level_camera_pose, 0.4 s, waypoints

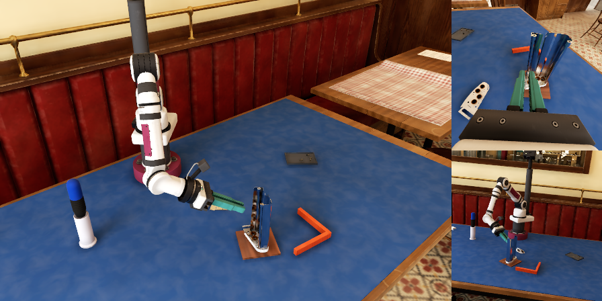R 36 691 829, 86 48 15, 18 0 -98, 8. Camera 804, 0 52 85, 100 0 0
R509673457586548515518500402008

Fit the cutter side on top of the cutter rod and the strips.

R508669457575565514517500402009
